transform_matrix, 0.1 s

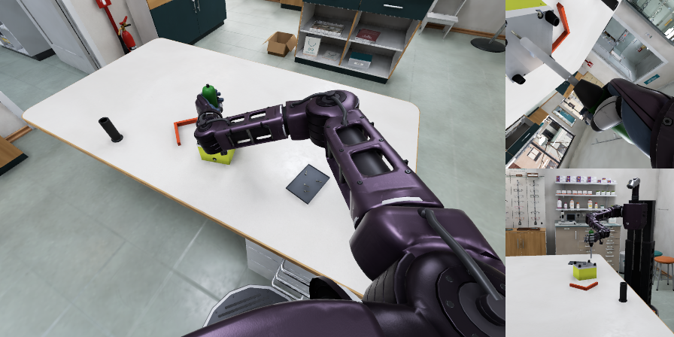R 664 -93 1017, 70 -70 -14, 70 71 -8, 0, tips 12 37 100, 18 38 104, 5 28 99, -10 38 102, -24 40 90. Base. Head -18 54. Camera 122 -24 1408, 56 -18 -81, -31 -95 0
matrix: -0.155 0.699 0.698 0.664 0.037 0.710 -0.703 -0.093 -0.987 -0.083 -0.136 1.017; gripper: 0.000; thumb: 0.012 0.037 0.100; index: 0.018 0.038 0.104; middle: 0.005 0.028 0.099; ring: -0.010 0.038 0.102; little: -0.024 0.040 0.090
base: 0.000 0.000 0.000
head: -0.316 0.941

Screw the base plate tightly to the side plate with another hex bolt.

matrix: -0.162 0.698 0.697 0.664 0.036 0.710 -0.703 -0.093 -0.986 -0.089 -0.140 1.007; thumb: 0.018 0.061 0.087; index: 0.014 0.010 0.082; middle: 0.005 0.026 0.097; ring: -0.010 0.039 0.102; little: -0.025 0.038 0.090
